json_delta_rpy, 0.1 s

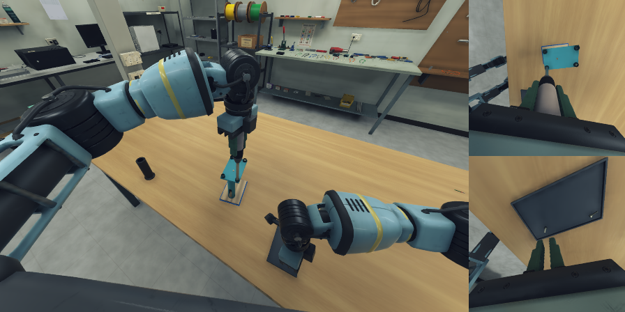R 315 -166 46, -16 -27 -95, 86 -51 0, 12. L 526 36 298, 0 -1 -100, 85 -52 0, 32. Base. Camera 174 9 601, 72 8 -69, 11 -99 0

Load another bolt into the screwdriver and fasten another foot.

{"right": {"position": {"x": 0.1, "y": 0.1, "z": -3.0}, "rotation": {"roll": 0.0, "pitch": 0.0, "yaw": -4.1}}, "left": {"grip": 0.20}}
